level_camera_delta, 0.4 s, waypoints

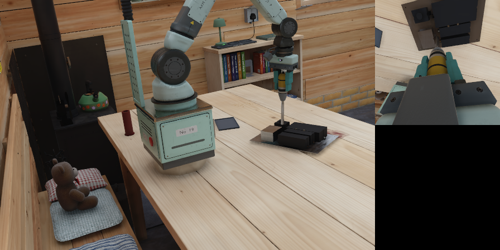R 320 398 1470, -5 100 3, 74 6 -67, 36. Camera 622, -4 33 94, 99 11 0

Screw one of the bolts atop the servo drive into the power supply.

R492503501500500501464
